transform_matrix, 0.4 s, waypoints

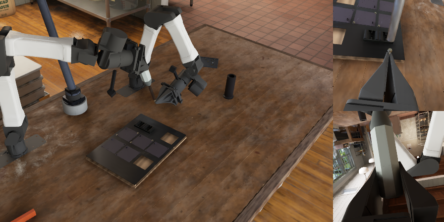R 294 103 277, -2 96 -27, -100 -2 0, 34. L 288 192 82, 0 -90 -43, -100 0 0, 2. Camera 1034 -653 883, -51 62 -60, 75 66 4
right matrix: 0.002 -1.000 -0.023 0.294 -0.275 -0.023 0.961 0.103 -0.961 0.004 -0.275 0.277; gripper: 0.034
left matrix: 0.003 -1.000 0.001 0.288 -0.426 -0.002 -0.904 0.192 0.904 0.002 -0.426 0.082; gripper: 0.002

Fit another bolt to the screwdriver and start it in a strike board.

right matrix: 0.003 -1.000 -0.023 0.294 -0.274 -0.023 0.961 0.103 -0.962 0.003 -0.274 0.277; gripper: 0.024
left matrix: 0.015 -1.000 0.001 0.288 -0.413 -0.007 -0.911 0.191 0.911 0.013 -0.413 0.086; gripper: 0.000
